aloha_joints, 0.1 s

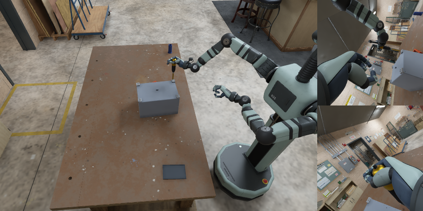R joints 128 52 -15 86 -35 60 45, 577 -607 390, 100 0 9, 0 -100 6, 0, tips 13 34 101, 18 36 103, 4 30 100, -10 38 102. L joints 79 -3 67 108 -39 54 -143, 393 -256 334, 67 -47 -57, -8 72 -69, 6, tips 14 -26 91, 15 -53 92, 5 -37 62, -9 -34 55. Torso joints 818. Base. Camera 1037 507 1251, -22 -63 -75, -95 33 0
[1.382, -0.046, 1.173, 1.892, -0.673, 0.941, -2.496, 0.08, 0.014, -0.026, 0.091, 0.015, -0.053, 0.092, 0.005, -0.037, 0.062, -0.009, -0.034, 0.055, 2.241, 0.908, -0.269, 1.501, -0.608, 1.053, 0.783, 0.00, 0.013, 0.034, 0.101, 0.018, 0.036, 0.103, 0.004, 0.030, 0.100, -0.010, 0.038, 0.102, 0.818, 0.000, 0.000, 0.000]

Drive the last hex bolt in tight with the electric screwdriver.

[1.381, -0.047, 1.175, 1.889, -0.668, 0.939, -2.493, 0.07, 0.014, -0.026, 0.091, 0.015, -0.053, 0.092, 0.005, -0.037, 0.062, -0.008, -0.034, 0.055, 2.221, 0.910, -0.260, 1.490, -0.609, 1.053, 0.788, 0.00, 0.021, 0.053, 0.092, 0.013, 0.008, 0.081, 0.005, 0.028, 0.098, -0.010, 0.038, 0.102, 0.818, 0.000, 0.000, 0.000]
